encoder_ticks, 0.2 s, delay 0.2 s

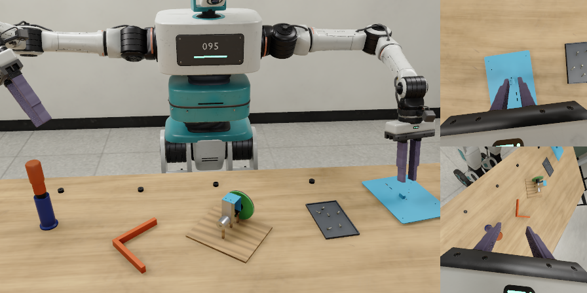R joints 126 83 -103 86 -60 96 62, 432 -430 1069, 22 48 -85, 73 50 47, 70. L joints 63 92 -73 98 -95 66 18, 423 552 844, 26 4 -97, 18 -98 0, 25. Torso joints 320. Base. Camera 1356 -65 1503, -87 7 -50, 8 100 0
3477,2997,877,3027,1370,3140,2750,70,2769,3093,1214,3160,968,2793,2249,25,320,0,0,2048

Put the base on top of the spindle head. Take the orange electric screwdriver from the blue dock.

3372,3024,829,2932,1421,3046,3004,70,2769,3093,1214,3160,967,2794,2249,25,320,0,0,2048
